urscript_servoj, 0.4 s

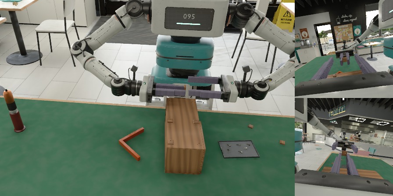R joints 35 53 -60 107 -26 42 -101, 385 -10 237, 0 100 0, 100 0 0, 20. L joints 49 58 -74 110 -13 41 -108, 386 22 265, 0 -100 0, -100 0 0, 88. Torso joints 382. Base. Camera 1275 -68 813, -82 -8 -57, -10 99 1
servoj([0.6078, 0.9206, -1.0543, 1.8731, -0.4611, 0.7341, -1.7544]) # right
rq_move(216) # right
servoj([0.8474, 1.0201, -1.2860, 1.9135, -0.2263, 0.7105, -1.8776]) # left
rq_move(79) # left
set_torso([0.382])
set_base([0.000, 0.000, 0.0000])

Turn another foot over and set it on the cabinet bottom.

rq_move(235) # right
servoj([0.8511, 1.0035, -1.2895, 1.9139, -0.2337, 0.6950, -1.8710]) # left
rq_move(159) # left
